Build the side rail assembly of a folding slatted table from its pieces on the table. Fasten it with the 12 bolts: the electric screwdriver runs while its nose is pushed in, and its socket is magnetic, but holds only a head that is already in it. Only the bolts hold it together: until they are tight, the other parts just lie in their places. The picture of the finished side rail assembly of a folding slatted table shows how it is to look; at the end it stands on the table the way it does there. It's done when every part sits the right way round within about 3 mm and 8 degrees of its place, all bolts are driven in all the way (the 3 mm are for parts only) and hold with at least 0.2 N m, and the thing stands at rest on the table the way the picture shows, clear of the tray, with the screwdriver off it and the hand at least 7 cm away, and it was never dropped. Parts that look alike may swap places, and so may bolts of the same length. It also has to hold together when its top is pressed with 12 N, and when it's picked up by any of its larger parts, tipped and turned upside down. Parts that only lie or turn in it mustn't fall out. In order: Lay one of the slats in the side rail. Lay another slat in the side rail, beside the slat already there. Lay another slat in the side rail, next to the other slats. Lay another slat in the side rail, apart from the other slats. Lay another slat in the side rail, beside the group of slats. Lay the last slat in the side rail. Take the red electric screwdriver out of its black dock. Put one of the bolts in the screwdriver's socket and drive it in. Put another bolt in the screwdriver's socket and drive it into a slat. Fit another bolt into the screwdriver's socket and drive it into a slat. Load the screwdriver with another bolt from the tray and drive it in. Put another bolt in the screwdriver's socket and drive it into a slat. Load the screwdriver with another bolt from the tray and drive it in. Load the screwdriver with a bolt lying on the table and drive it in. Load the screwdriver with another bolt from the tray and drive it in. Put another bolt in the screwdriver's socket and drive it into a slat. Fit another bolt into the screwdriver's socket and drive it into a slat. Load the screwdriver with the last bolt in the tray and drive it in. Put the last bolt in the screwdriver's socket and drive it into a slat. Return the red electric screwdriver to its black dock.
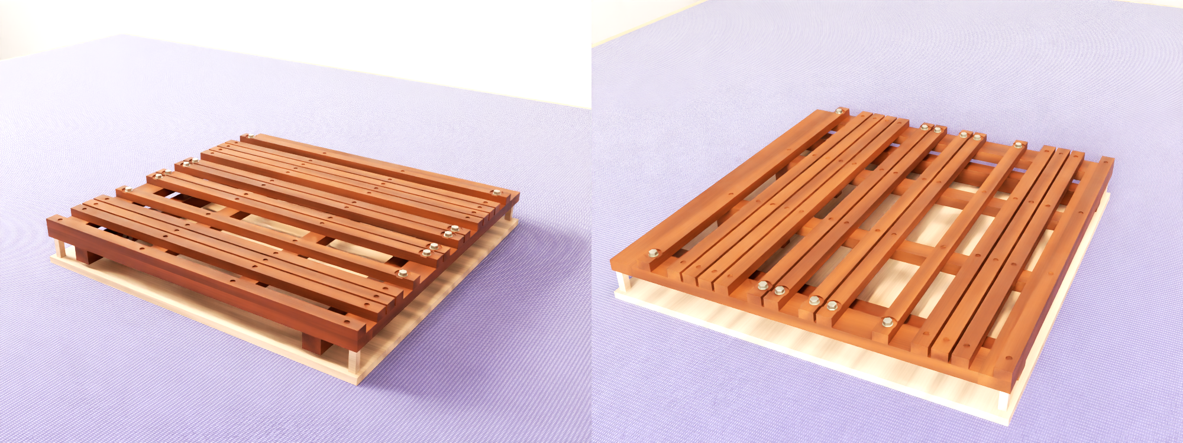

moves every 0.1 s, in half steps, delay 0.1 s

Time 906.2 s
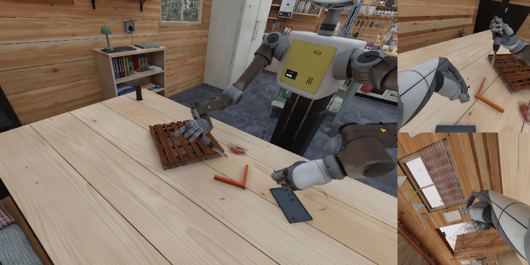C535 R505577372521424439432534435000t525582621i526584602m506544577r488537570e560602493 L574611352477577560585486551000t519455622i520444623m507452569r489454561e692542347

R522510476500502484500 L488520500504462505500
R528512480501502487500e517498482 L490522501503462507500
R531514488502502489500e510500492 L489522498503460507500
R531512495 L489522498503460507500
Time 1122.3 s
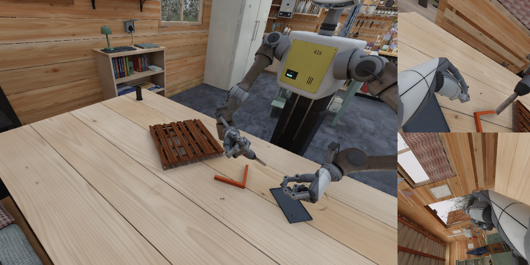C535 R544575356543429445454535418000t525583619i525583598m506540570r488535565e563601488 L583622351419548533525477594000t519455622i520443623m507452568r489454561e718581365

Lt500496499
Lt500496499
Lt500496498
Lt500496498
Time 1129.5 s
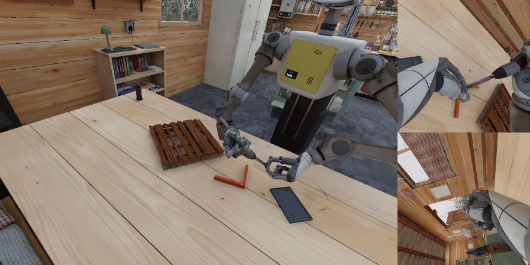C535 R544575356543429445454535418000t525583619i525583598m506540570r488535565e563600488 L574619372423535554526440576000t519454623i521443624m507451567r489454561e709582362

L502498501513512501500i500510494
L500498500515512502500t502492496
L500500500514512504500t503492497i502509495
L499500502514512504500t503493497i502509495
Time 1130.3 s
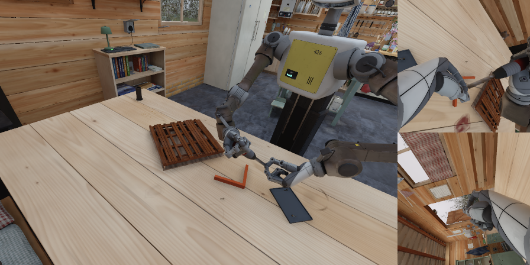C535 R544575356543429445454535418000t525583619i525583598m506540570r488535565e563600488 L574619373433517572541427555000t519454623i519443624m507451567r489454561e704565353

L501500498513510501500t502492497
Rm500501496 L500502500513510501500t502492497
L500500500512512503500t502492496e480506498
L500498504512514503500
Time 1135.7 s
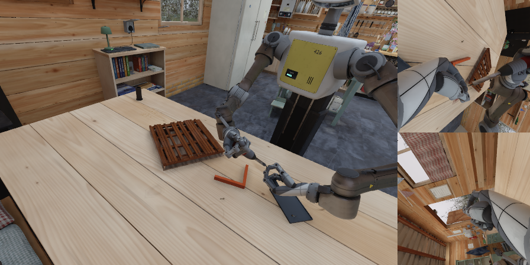C535 R544575356543429445454535418000t525583619i525583598m506540569r488535565e563600488 L578621373459480589558419509000t519454622i520444623m507452574r489456566e694580357

hold
hold
hold
hold
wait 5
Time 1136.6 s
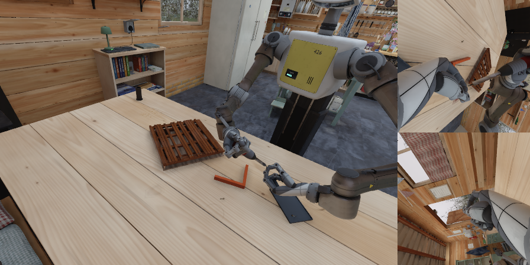C535 R544575356543429445454535418000t525583619i525583598m506540569r488535565e563600488 L578621373459480589558419509000t519454622i520444623m507452574r489456566e694580357

hold
hold
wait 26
R498494503
R487486502
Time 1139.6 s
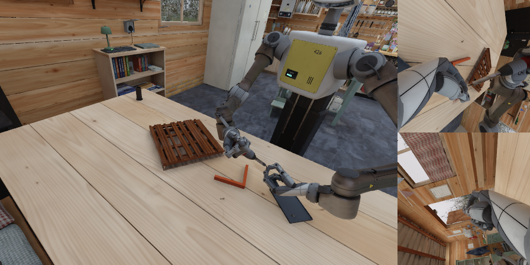C535 R544575356543429445454535418000t525583619i525583598m506540569r488535565e563600488 L578621373459480589558419509000t519454622i520444623m507452574r489456566e694580357

R475476503502500501500 L498498503
R460472513502500504500 L488498512499500502500
R449474530502500508500 L474498524496502502500
R445480553504498516500 L454498538486504503500
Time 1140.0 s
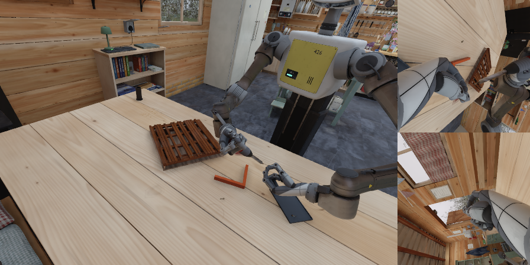C535 R538571357545430444453535419000t525583619i525583598m506540569r488535565e557597490 L576621374460480589559420509000t519454622i520444623m507452574r489456566e691581357

R447488573506498522500e441488560 L441498548476508504500
R452496583506500525500 L434496552471510506500
R458502586507498527500 L434494552465512507500
R462504587506498529500e455492571 L438494549463512508500e434478489
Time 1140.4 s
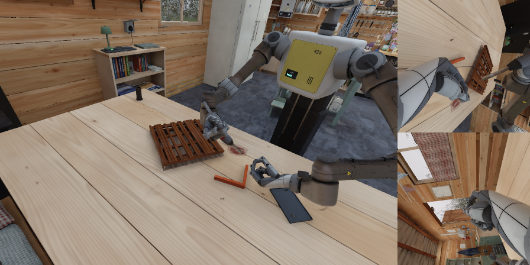C535 R527570372555440442448530420000t525583619i525583598m506540569r488535565e545595505 L563622384466495594563424518000t519454622i520444623m507452574r489456566e680580356

R465506586506498529500 L440494550463512508500
R465506586506498529500 L437496551463512508500
R463506585504498528500 L436496553463512508500
R463506585505498526500e475486562 L438496554464512506500
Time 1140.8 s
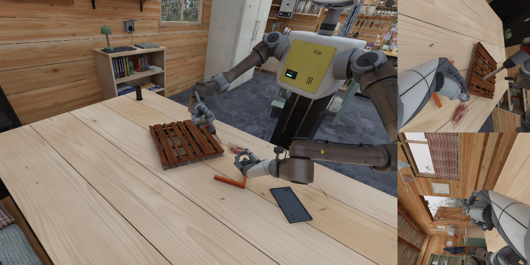C535 R519573389567455440444522420000t525583619i525583598m506540569r488535565e538594521 L550623393475519595569435531000t519454622i520444623m507452574r489456566e666576355

R466508587507496527500 L438496554464512506500
R466506587506496529500 L438496554463512508500
R466506587506498529500 L438496554463512508500
R466506587506498529500 L439496552463512508500
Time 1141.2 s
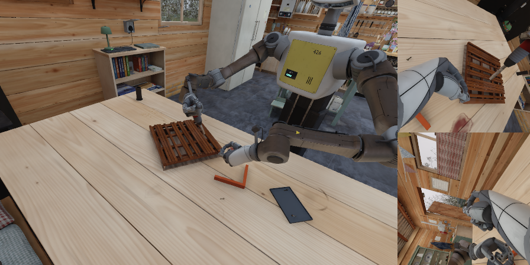C535 R513575405574470440441515420000t525583619i525583598m506540569r488535565e534592532 L538624402482539590575446538000t519454622i520444623m507452574r489456566e654573356

R465506586506498529500e488480551 L439498552463512508500
R464506583506498529500 L438498554463512508500
R466508584507496527500 L439498555463512508500
R469512584507496527500 L440498553463512508500e422492542
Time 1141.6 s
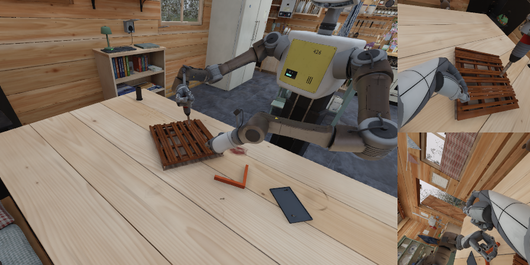C535 R504579424579490439440506421000t525583619i525583598m506540569r488535565e532588548 L523624414489564576583463543000t519454622i520444623m507452574r489456566e634571364

R471518580507498527500 L440496553463512508500
R474526571506498525500e498490531 L440496553464512509500
R478534559504498521500 L442498554464512509500
R488542539502498513500 L441500551468510507500
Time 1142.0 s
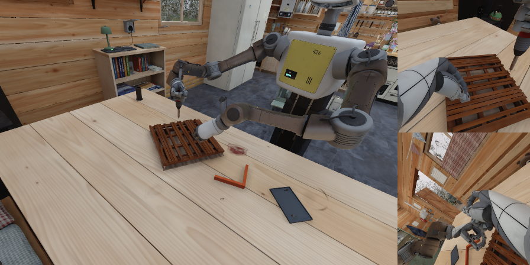C535 R498584441580507440440498420000t525583619i525583598m506540569r488535565e532587557 L510624424491581558588480542000t519454622i520444623m507452574r489456566e618569374

R495544520 L446502544475508506500
R500532507502500504500m500502496 L462502533485504505500
R503518502 L480500518493502503500
R505508499 L490498508497500501500
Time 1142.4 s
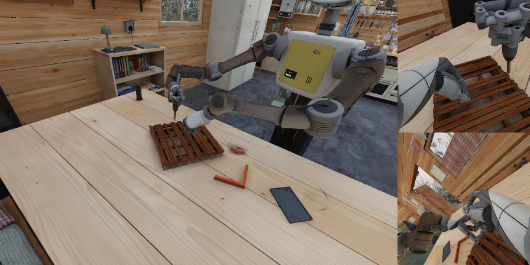C535 R496593445580510440440496420000t525583619i525583598m506540569r488535565e534589557 L499625432492589545591489539000t519454622i520444623m507452574r489456566e608568383

R504504498 L494498506
R503502499 L496498507
R503500499 L498498503
R503498499501500503500 L500498500
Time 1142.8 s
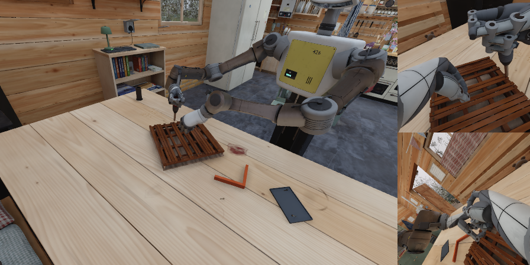C535 R496595445580510440440496420000t525583619i525583598m506540569r488535565e534590556 L497625433492589544591489539000t519454622i520444623m507452574r489456566e607568385

R503498499 L502498501e494494506
hold
hold
hold
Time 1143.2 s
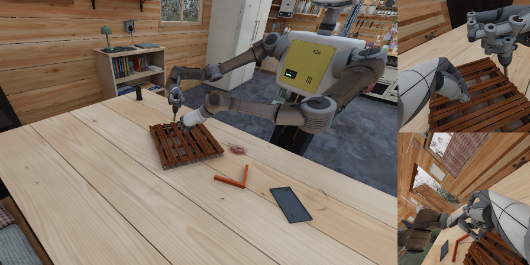C535 R496595445580511440440496420000t525583619i525583598m506540569r488535565e534590556 L497625433492589544591489540000t519454622i520444623m507452574r489456566e606567385

hold
hold
hold
hold
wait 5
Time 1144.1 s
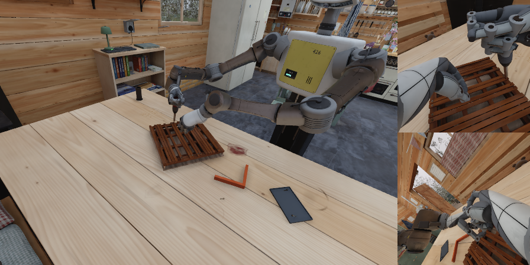C535 R496595445580511440440496420000t525583619i525583598m506540569r488535565e534590556 L497625433492589544591489540000t519454622i520444623m507452574r489456566e606567385

hold
hold
hold
hold
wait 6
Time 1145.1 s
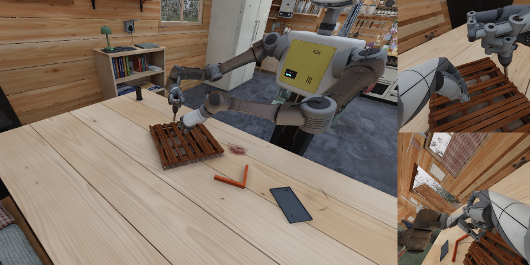C535 R496595445580511440440496420000t525583619i525583598m506540569r488535565e534590556 L497625433492589544591489540000t519454622i520444623m507452574r489456566e606567385

hold
hold
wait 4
Ri500494498
hold
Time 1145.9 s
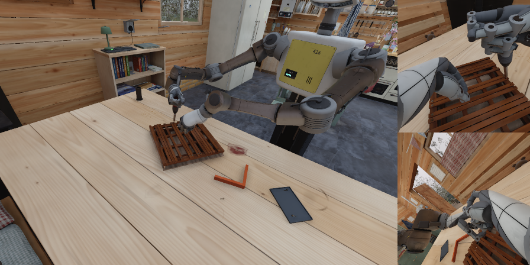C535 R496595445580511440440496420000t525583619i525583598m506540569r488535565e534590556 L497625433492589544591489540000t519454622i520444623m507452574r489456566e606567385

hold
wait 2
R504498498
R504500498
R504502498
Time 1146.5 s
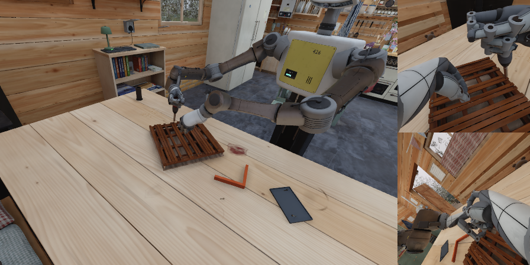C535 R496595445580511440440496420000t525583619i525583598m506540569r488535565e534590556 L497625433492589544591489540000t519454622i520444623m507452574r489456566e606567385

R504502498
R503502499
R503502499
hold
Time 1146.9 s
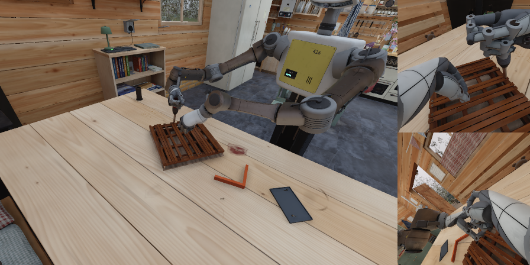C535 R496597444580511440440496420000t525583619i525583598m506540569r488535565e535591555 L497625433492589544591489540000t519454622i520444623m507452574r489456566e606567385

R504500500
R504500500
hold
R502498501
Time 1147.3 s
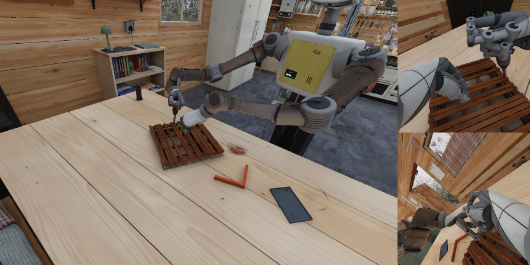C535 R496597444580511440440496420000t525583619i525583598m506540569r488535565e535591555 L497625433492589544591489540000t519454622i520444623m507452574r489456566e606567385

hold
R503498502
R504496505
R502492508497500501500
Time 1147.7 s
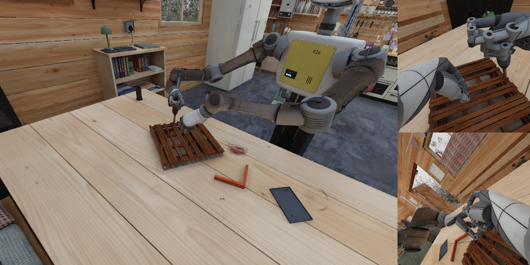C535 R496597445580511440440496420000t525583619i525583598m506540569r488535565e535591556 L497625433492589544591489540000t519454622i520444623m507452574r489456566e606567385

R500488516491500499500
R498484527482498499500
R497480536478500498500e508514498
R497480540476500497500
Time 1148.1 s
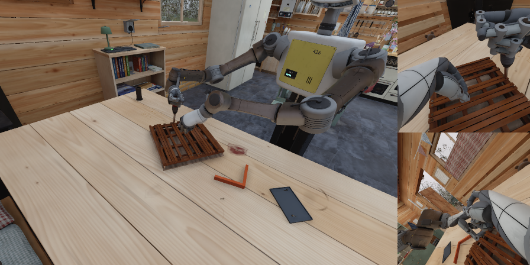C535 R495594450580502440440488421000t525583619i525583598m506540569r488535565e537594557 L497625433492589544591489540000t519454622i520444623m507452574r489456566e606567385

R495480544477500496500
R494484541477498496500
R495486539477498496500
R497490536479498497500
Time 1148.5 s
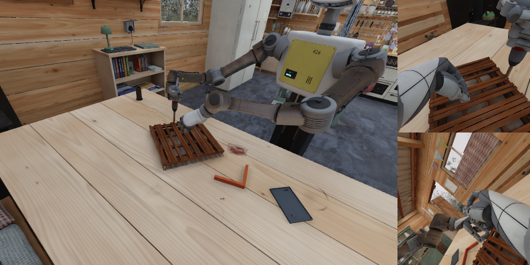C535 R493591458580491440440478423000t525584619i525583598m506540569r488535565e539597557 L497625434492589544591489540000t519454622i520444623m507452574r489456566e606567385

R498494531483500497500
R500496519489500498500
R501496510495498501500
hold
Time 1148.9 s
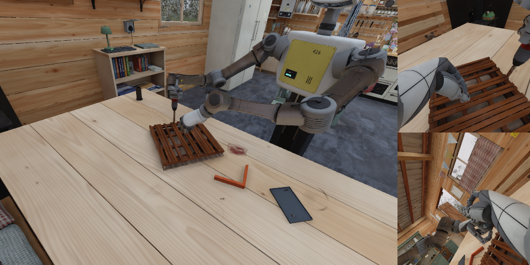C535 R492590464579482442439471426000t525583619i525583598m506540569r488535565e542600556 L497625434492589544591489540000t519454622i520444623m507452574r489456566e606567385

R504496500500500500500
R504496500
hold
R503496499501500503500
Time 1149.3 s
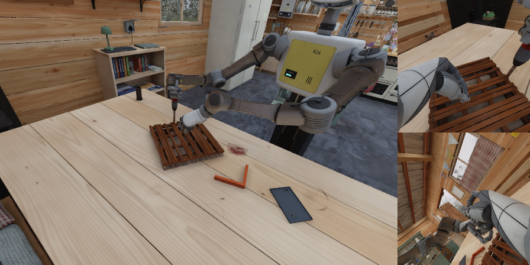C535 R492590464579481442439471426000t525583619i525583598m506540569r488535565e542600556 L497625433492589544591489540000t519454622i520444623m507452574r489456566e606567385

hold
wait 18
R504498500
R504502500
R503506499
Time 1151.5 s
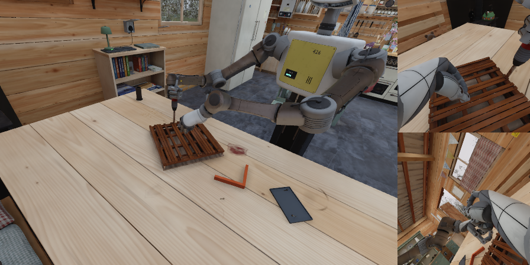C535 R492591464579482442439470426000t525583619i525583598m506540569r488535565e542600555 L497625433492589544591489540000t519454622i520444623m507452574r489456566e606567385

R503506499
R504506500
R503508499
R503508499
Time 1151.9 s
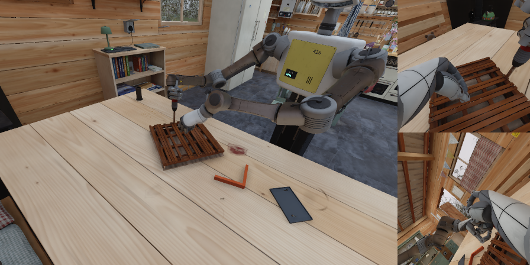C535 R492592464580482442440470426000t525584619i525583598m506540569r488535565e542600555 L497625433491589544591489540000t519454622i520444623m507452574r489456566e606567385

hold
hold
hold
hold
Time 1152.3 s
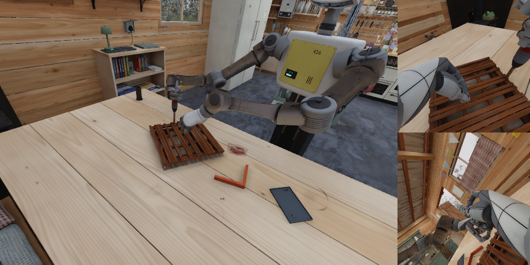C535 R492592464580483442440470426000t525584619i525583598m506540569r488535565e542600555 L497625433491589544591489540000t519454622i520444623m507452574r489456566e606567385

Re515524467
R502506501
hold
hold
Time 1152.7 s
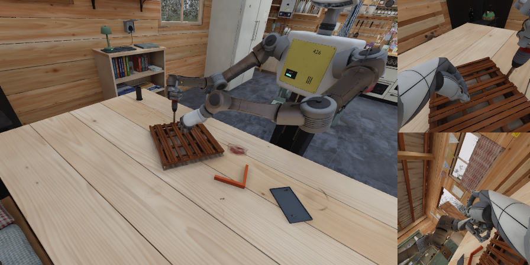C535 R492593464580483442440470426000t525584619i525583598m506540569r488535565e544603552 L497625433491589544591489540000t519454622i520444623m507452574r489456566e606567385

R503506499
R503508499
hold
hold
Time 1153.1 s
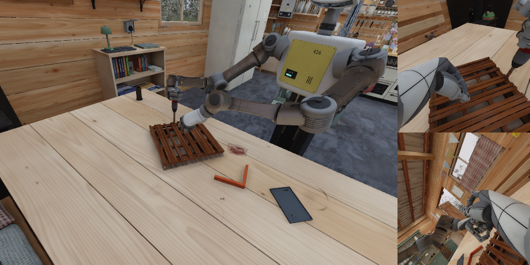C535 R492593464580483442440470426000t525584619i525583598m506540569r488535565e544603551 L497625434491589544591489540000t519454622i520444623m507452574r489456566e606567385

hold
R502506501
R502508501
hold
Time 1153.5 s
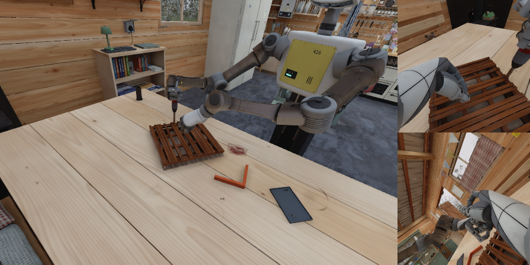C535 R492593464580483442440470426000t525584619i525583598m506540569r488535565e544603551 L497625433491589544591489540000t519454622i520444623m507452574r489456566e606567385

hold
hold
hold
hold
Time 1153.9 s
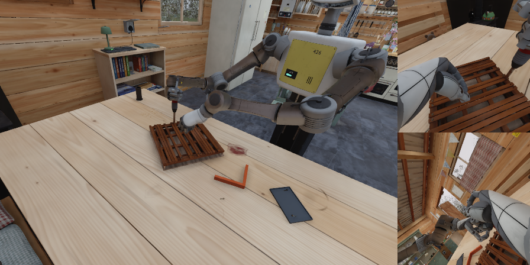C535 R492593464580483442440470426000t525584619i525583598m506540569r488535565e544603551 L497625433491589544591489540000t519454622i520444623m507452574r489456566e606567385

hold
hold
hold
hold
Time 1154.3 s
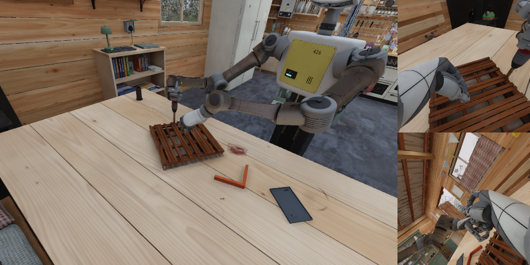C535 R492593464580483442440470426000t525584619i525583598m506540569r488535565e544603551 L497625434491589544591489540000t519454622i520444623m507452574r489456566e606567385

R503506499
hold
hold
R503506499
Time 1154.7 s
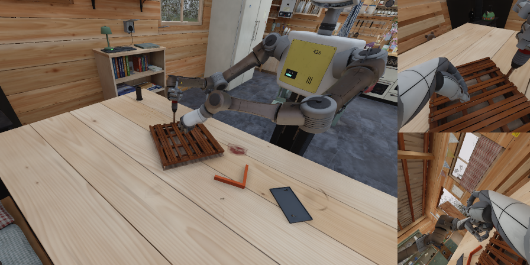C535 R492594464580483442440470426000t525584619i525583598m506540569r488535565e544603551 L497625434491589544591489540000t519454622i520444623m507452574r489456566e606567385

hold
R502506501
R502508501
hold
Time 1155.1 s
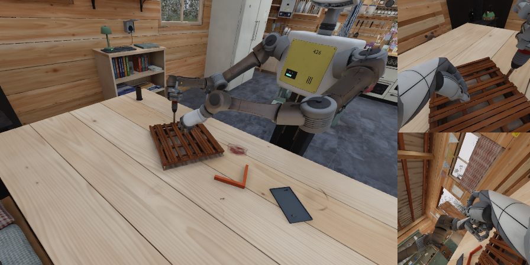C535 R492594464580483442440470426000t525584619i525583598m506540569r488535565e544603551 L497625434491589544591489540000t519454622i520444623m507452574r489456566e606567385

R503506499
hold
hold
R503508499
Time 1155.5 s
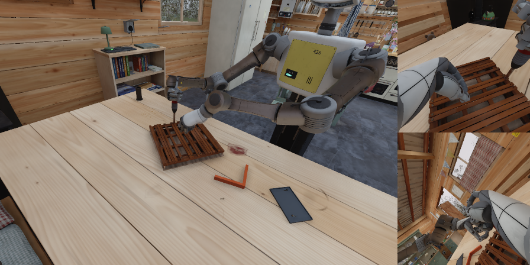C535 R492594464580483442440470426000t525584619i525583598m506540569r488535565e544603551 L497625433491589544591489540000t519454622i520444623m507452574r489456566e606567385

hold
hold
hold
hold
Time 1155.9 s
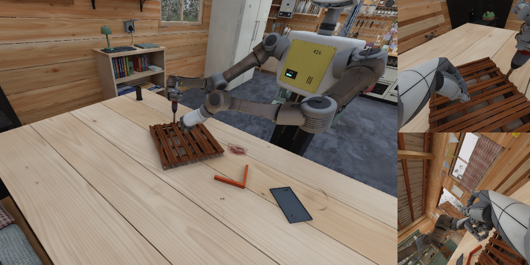C535 R492594464580484442440470426000t525584619i525583598m506540569r488535565e544603551 L497625433491589544591489540000t519454622i520444623m507452574r489456566e606567385

hold
R502508501
hold
hold
